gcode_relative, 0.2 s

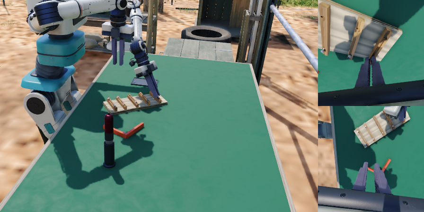R 400 -259 1047, 0 1 -100, 99 -11 0, 18. L 557 -68 812, 46 -22 -86, 44 90 0, 6. Base. Camera 729 -1654 1598, -9 88 -47, 99 13 6

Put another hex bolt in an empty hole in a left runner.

T2 G91 G1 X0.1 Y0.1 Z-1.5 A0.0 B0.0 C0.0 S21.0
